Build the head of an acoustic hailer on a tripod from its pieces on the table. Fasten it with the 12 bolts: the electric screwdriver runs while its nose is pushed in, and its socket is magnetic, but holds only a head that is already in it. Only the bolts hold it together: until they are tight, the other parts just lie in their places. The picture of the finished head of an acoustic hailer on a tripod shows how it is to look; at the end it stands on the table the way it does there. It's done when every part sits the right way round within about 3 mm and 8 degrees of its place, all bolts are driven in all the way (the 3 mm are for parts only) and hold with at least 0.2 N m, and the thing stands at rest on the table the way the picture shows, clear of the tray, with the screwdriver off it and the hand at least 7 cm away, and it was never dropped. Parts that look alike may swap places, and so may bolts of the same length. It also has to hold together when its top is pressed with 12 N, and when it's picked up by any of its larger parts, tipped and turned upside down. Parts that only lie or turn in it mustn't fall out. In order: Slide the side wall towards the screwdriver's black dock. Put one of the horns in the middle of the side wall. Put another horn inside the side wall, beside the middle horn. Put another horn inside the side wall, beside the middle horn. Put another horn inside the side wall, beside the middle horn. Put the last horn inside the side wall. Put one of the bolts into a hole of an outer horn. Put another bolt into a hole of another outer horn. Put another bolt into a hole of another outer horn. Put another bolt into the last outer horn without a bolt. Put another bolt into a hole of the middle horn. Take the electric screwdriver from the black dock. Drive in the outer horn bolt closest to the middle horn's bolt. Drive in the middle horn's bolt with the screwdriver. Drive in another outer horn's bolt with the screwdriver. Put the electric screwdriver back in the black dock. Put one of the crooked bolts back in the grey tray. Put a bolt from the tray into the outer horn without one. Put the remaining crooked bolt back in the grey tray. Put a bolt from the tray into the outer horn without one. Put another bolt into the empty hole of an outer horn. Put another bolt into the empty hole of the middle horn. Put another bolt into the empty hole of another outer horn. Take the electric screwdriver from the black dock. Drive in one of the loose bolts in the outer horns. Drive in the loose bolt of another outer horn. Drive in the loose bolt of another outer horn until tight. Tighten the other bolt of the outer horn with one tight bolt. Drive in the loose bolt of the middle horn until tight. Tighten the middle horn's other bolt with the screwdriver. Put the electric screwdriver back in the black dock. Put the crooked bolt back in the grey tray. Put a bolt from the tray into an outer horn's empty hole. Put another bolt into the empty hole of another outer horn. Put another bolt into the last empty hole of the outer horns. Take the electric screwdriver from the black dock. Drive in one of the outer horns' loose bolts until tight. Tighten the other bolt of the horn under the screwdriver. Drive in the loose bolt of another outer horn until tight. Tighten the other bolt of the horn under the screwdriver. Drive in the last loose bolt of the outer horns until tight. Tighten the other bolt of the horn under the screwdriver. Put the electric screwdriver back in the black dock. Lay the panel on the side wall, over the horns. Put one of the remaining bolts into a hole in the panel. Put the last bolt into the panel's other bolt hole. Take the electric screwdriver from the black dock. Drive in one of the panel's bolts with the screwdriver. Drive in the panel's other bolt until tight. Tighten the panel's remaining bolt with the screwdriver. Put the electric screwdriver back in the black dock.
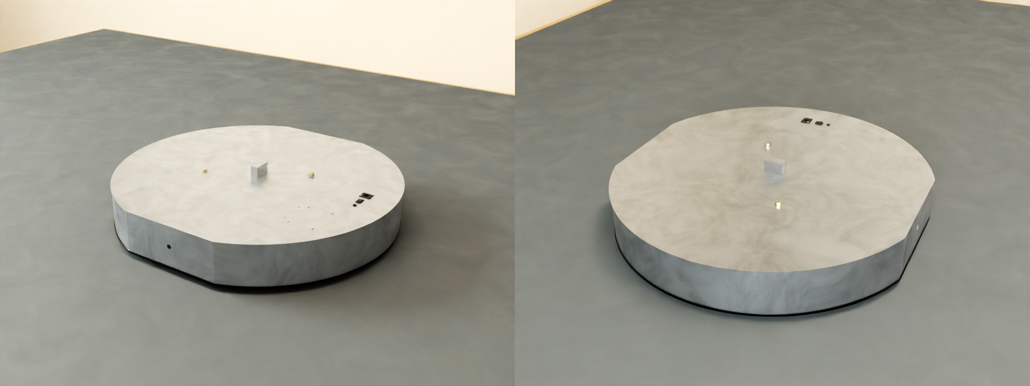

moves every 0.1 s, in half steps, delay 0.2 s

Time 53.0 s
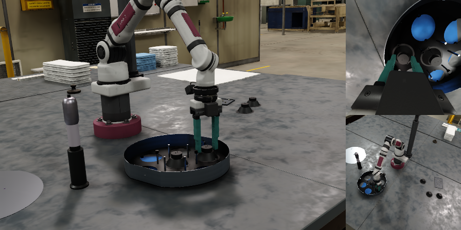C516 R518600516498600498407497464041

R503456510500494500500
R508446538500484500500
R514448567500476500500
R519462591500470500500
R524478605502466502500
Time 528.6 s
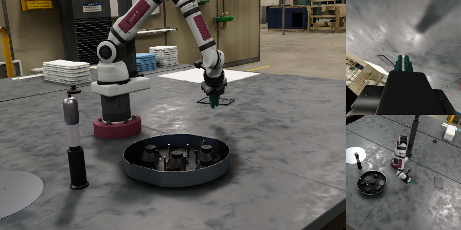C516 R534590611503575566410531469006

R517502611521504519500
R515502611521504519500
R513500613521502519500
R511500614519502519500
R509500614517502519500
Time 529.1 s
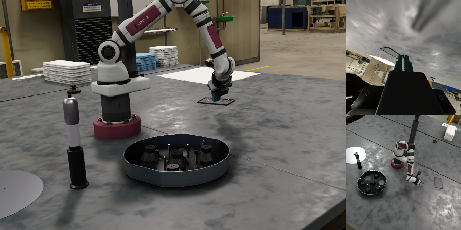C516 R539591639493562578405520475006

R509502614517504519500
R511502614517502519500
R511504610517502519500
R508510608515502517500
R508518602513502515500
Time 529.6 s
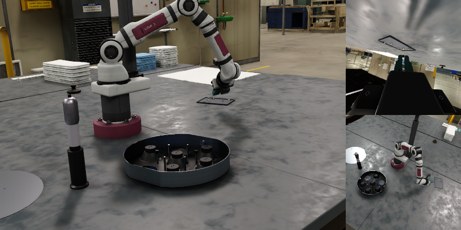C516 R541592668483549585403506477005

R507528584511502513500
R504538560509504512500
R502540534506504508500
R501538514504502504500
R500532504
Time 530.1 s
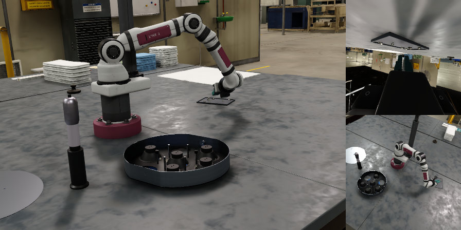C516 R543599686479539589402496478006

R500524502
R500512500
hold
hold
hold
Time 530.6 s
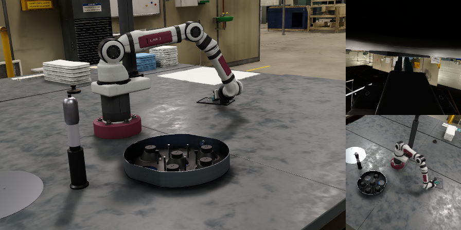C516 R543604687479539590402496479006

hold
hold
hold
R500500500500500500515
R500500500500500500506
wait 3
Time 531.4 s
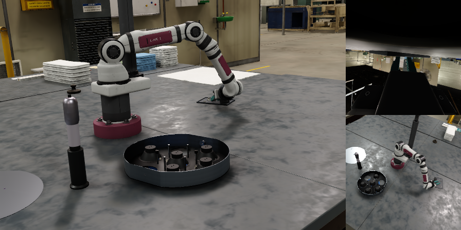C516 R543604687479539590402496479012

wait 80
R500494500500498500500
R500482500500494498500
R500478502500486498503
R500486504500476500500
R500500504500474500496
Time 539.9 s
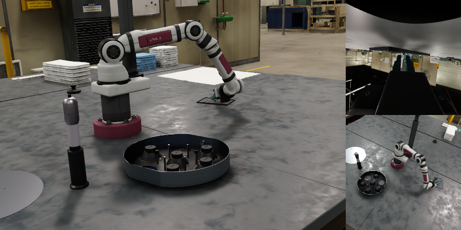C516 R543601687475539589403497474014

R500510502500482502500
R498514500500490502500
hold
R500502500
hold
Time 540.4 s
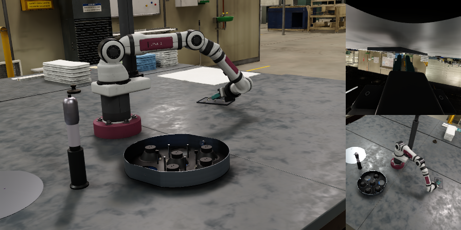C516 R543603687462539584408496460010

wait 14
R500502500
R500506500
R500510498
R500508498
hold
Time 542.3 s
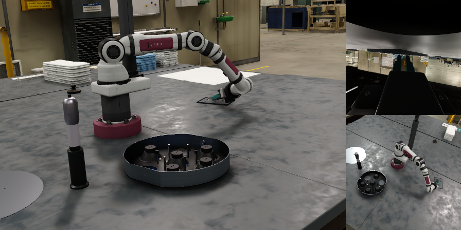C516 R543604687462539584408496461010

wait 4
R500502500
hold
R500502500
R500502500
hold
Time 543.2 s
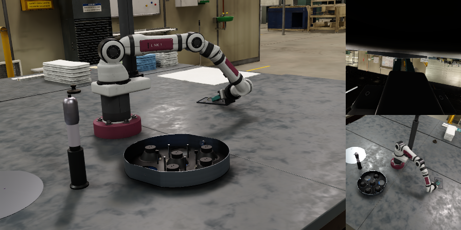C516 R543604687462539584408496461010

R500504500
hold
R498504500
hold
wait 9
R500504500498500500496
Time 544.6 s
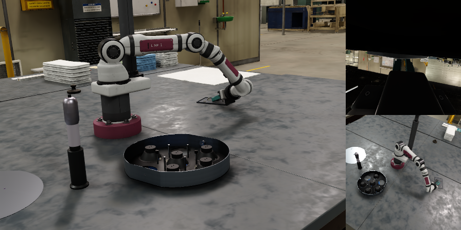C516 R543604687462538584408496461010

hold
hold
hold
R498504500500500500497
hold
hold
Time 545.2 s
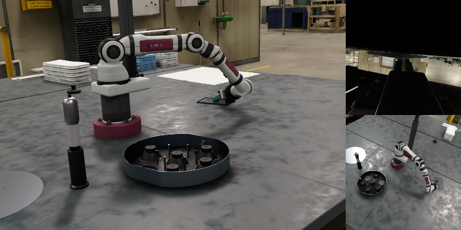C516 R543604687462538584408496461004

hold
hold
R498504500498500498504
hold
hold
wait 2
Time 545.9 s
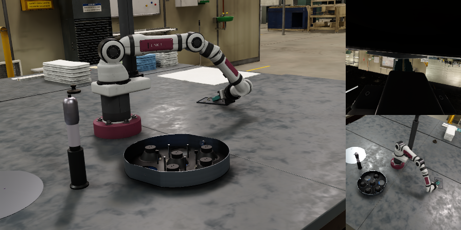C516 R543604687463538585408496461004

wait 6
R500492498
R500472496
R499452480498500494500
R497446450495500490500
R495454422493500486500
R492470404491500485500
